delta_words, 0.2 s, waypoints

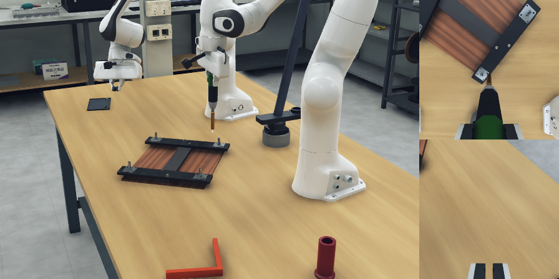R -387 665 2130, -8 83 -55, -96 8 25, 7. L 3 533 1776, -3 100 0, -38 -1 92, 30. Camera 789, 0 39 92, 100 1 0

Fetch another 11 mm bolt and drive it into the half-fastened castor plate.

R left 18 down 9 away 49 tipaway 8 cw 5 tipright 2 open 1 L right 11 down 16 near 1 tipaway 0 close 29
